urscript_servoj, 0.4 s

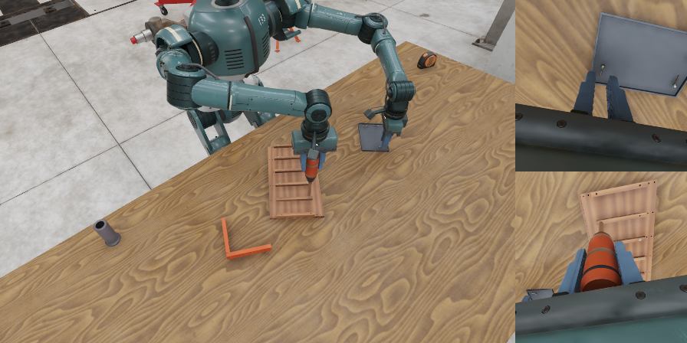R joints 109 21 -114 79 -69 77 -93, 532 -104 179, 1 0 -100, -57 -82 0, 36. L joints 78 42 -91 77 -97 79 -100, 540 261 42, 0 0 -100, -69 72 -1, 17. Torso joints 342. Base. Camera 920 -545 851, -54 36 -76, 62 78 -7
servoj([1.9014, 0.3683, -1.9896, 1.3742, -1.2049, 1.3522, -1.6286]) # right
rq_move(171) # right
servoj([1.3639, 0.7264, -1.5843, 1.3461, -1.6885, 1.3823, -1.7469]) # left
rq_move(216) # left
set_torso([0.342])
set_base([0.000, 0.000, 0.0000])

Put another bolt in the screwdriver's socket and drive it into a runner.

servoj([1.8960, 0.3659, -1.9912, 1.3754, -1.2092, 1.3469, -1.6251]) # right
rq_move(255) # right
servoj([1.3638, 0.7273, -1.5843, 1.3476, -1.6888, 1.3819, -1.7462]) # left
